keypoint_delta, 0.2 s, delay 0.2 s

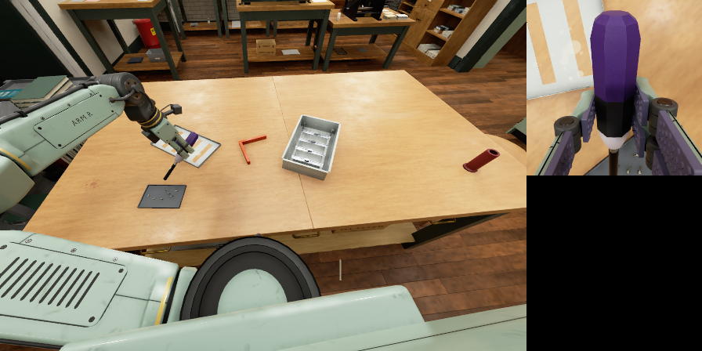R -282 447 441, 17 97 19, 76 -1 -65, 30. Base. Head -8 54. Camera 1329, 0 81 59, 100 0 0

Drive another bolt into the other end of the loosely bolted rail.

R459533499503505464459506506 B500500500
